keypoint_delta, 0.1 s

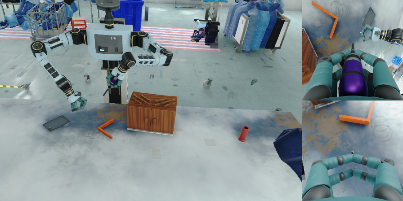R -420 997 1337, 56 81 -16, -40 9 -91, 0, tips 19 -5 108, 19 5 108, -19 6 109, -19 -5 108. L -212 772 1319, -50 85 16, -83 -52 19, 8, tips 19 12 130, 19 -12 130, -19 -5 128, -19 5 128. Base. Camera 1832, 3 56 83, 100 -5 0

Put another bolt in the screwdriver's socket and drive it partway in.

R517501508521482496523481495t500503498i500495497m500494496r500504498 L486559504488488503472483505t497475485i512539468m500529478r502472479 B500500500
